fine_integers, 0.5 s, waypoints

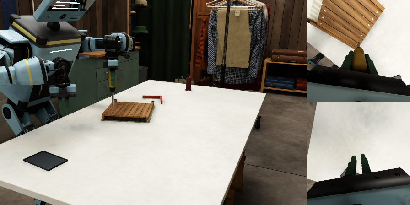R 431 -290 893, 0 1 -100, 71 70 1, 15. L 478 25 973, 0 -1 -100, 64 -77 0, 34. Base. Camera 1361 -1259 1328, -43 86 -29, 89 45 2
43133,-28971,89293,-12066,-29004,-95,1514,47788,2523,97342,29471,10698,-84,3399,0,0,0

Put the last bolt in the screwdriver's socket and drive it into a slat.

43132,-28958,89292,-12067,-29003,-94,1514,48193,2650,95186,29475,10706,-99,2453,-1,-14,1
